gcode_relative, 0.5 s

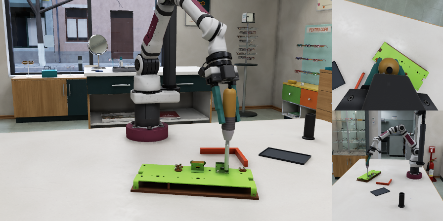R 505 130 184, 38 6 -92, 17 -99 0, 35. Camera 1318 -231 385, -95 22 -20, 23 97 1

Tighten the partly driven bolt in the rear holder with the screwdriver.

G91 G1 X1.0 Y-1.3 Z-2.1 A0.0 B0.0 C0.0 S1.2
